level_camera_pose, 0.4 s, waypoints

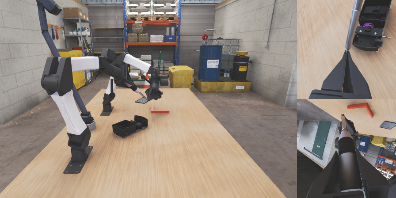R -107 238 1027, 64 45 62, -77 44 47, 36. L -2 342 1098, -8 61 -79, -74 49 46, 2. Camera 498, 0 30 96, 100 1 0
R473560507564545562423544547036 L500586524492561421426549546002

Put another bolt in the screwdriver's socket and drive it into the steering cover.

R474559507569543558428528564026 L500586524492561421426549546000
